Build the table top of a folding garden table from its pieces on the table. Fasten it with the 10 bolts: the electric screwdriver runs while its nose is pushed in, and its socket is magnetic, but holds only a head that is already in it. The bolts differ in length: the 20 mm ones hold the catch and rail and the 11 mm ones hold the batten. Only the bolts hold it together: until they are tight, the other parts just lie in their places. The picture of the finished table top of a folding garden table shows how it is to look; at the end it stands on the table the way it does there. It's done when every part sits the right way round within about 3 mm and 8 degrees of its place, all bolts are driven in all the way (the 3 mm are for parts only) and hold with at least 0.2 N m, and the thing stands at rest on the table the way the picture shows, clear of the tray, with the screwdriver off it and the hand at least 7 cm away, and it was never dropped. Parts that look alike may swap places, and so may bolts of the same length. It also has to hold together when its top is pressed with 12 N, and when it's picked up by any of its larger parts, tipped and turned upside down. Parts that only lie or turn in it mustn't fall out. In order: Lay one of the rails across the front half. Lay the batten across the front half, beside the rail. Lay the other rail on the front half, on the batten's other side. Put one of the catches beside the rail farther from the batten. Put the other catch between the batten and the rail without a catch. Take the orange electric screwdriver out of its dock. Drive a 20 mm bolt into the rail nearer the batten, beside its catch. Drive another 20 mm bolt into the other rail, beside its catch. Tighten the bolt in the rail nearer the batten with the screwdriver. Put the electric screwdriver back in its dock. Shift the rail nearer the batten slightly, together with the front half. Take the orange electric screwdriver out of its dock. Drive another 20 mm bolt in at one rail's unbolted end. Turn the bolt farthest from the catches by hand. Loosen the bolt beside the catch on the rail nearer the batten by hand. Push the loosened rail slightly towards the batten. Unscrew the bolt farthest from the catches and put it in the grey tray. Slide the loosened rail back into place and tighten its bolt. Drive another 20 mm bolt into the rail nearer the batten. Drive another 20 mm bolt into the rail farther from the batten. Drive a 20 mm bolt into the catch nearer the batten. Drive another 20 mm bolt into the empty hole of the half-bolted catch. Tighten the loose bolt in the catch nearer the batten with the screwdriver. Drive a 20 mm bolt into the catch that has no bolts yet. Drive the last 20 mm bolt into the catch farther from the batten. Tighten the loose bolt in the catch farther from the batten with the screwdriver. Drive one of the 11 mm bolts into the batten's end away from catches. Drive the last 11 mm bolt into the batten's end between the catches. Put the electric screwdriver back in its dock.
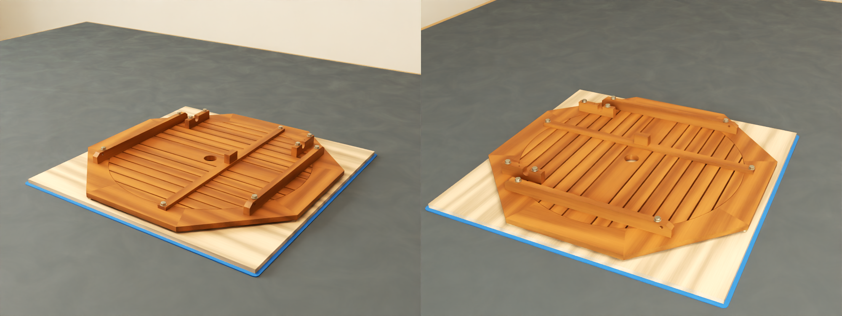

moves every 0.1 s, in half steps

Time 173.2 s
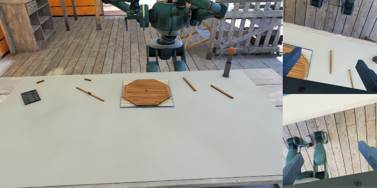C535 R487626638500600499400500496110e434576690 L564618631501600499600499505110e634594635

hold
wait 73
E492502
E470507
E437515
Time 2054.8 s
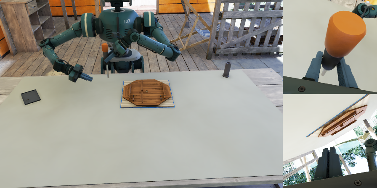C535 R424674546592538487524475594002e332643616 L445637539423561483478499598029e548643574

R594494502457484476500
R586496500463488480500e541566482
R576498500471492485500
R560500499480496491500
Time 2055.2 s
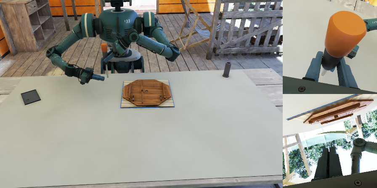C535 R442673546597521488513497599002e341658612 L445637540423561483478499598029e548643573

R544502496490498496500
R530502495496500498500 L500498500
R518504497
R508502498500500500500
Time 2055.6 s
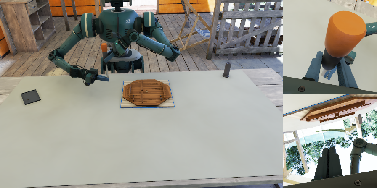C535 R448674546597519487513500599002e345663609 L445637539423561483478499598029e548643573

hold
R502500500
hold
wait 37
R500500500500500500504
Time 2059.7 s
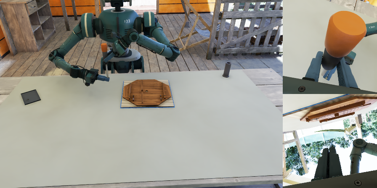C535 R448674545597519487513500599002e346663609 L445637539423561483478499598029e548643573

R498498494
R495496486
R495496482
R495496484
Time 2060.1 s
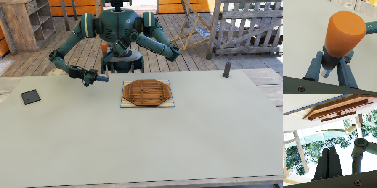C535 R447673543597519487513500599002e346663608 L445637539423561483478499598029e548643573

R496496490
R498494496
R500494498
R500492500
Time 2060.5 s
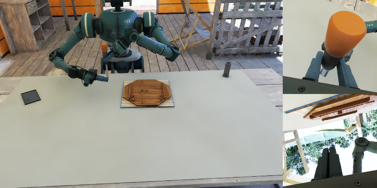C535 R447672541597519487513500599002e347663607 L445637539423561483478499598029e548643573

R500492500
R500492500
R500492500
R500490500
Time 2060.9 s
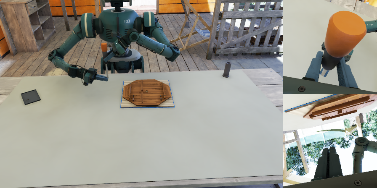C535 R447671542597520487513499599002e346662606 L445636539422561483478499598029e548643573

R500488500
hold
R502492500
R502492500
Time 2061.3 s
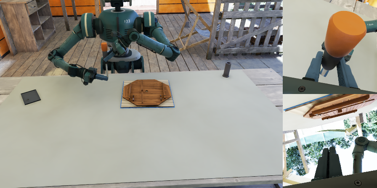C535 R447670541597520487513500599001e346661606 L445636540422561483478499598029e548643573

hold
R500492500
hold
R500494500
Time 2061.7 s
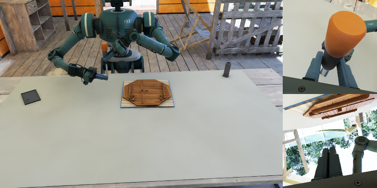C535 R447669541597520487513500599002e346661606 L445636540422561483478499598029e548643573

R500496500498500496500 L500506500500502498500
R500494500498500494500
R500496500498500492500
R502496500498500490500
